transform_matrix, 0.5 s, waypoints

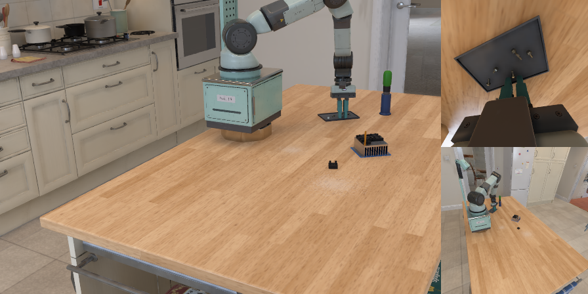R 270 328 20, 7 -13 -99, 88 48 0, 12. Camera 955 -1665 642, -51 79 -34, 85 53 -4
matrix: -0.478 0.876 0.068 0.270 0.866 0.483 -0.127 0.328 -0.143 -0.002 -0.990 0.020; gripper: 0.012

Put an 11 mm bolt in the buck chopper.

matrix: -0.478 0.875 0.068 0.270 0.866 0.483 -0.126 0.328 -0.143 -0.001 -0.990 0.024; gripper: 0.000
